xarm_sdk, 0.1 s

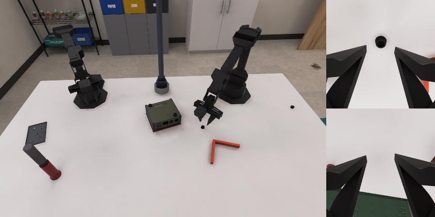R 298 -349 186, 24 11 -96, -44 90 -1, 40. L 336 224 44, 12 -11 -99, 67 74 0, 40. Camera 974 6 810, -70 0 -71, 2 100 -2
right.set_servo_cartesian([298.2, -349.3, 186.5, -179.6, 15.2, -153.7])
right.set_gripper_position(514)
left.set_servo_cartesian([336.2, 224.2, 44.4, 179.9, 9.6, 137.6])
left.set_gripper_position(520)

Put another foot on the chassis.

left.set_servo_cartesian([336.7, 223.9, 42.6, 179.9, 9.6, 137.5])
